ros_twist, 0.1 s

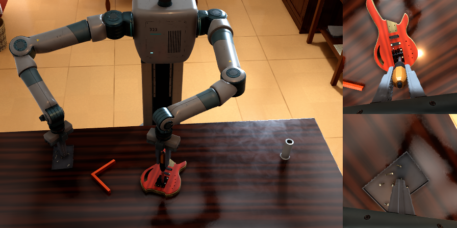R 455 -507 20, 0 0 -100, -71 70 0, 0. L 665 -46 176, -1 0 -100, 46 89 -1, 27. Base. Camera 1805 -134 1547, -72 7 -69, 8 100 3

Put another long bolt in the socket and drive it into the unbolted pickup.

right_twist: {linear: {x: -0.012, y: -0.009, z: -0.003}, angular: {x: 0.00, y: 0.00, z: 0.00}}
right_gripper: {position: 0.000}
left_twist: {linear: {x: 0.000, y: 0.000, z: -0.005}, angular: {x: 0.00, y: 0.00, z: 0.00}}
left_gripper: {position: 0.000}
cmd_vel: {linear: {x: 0.000, y: 0.000}, angular: {z: 0.00}}
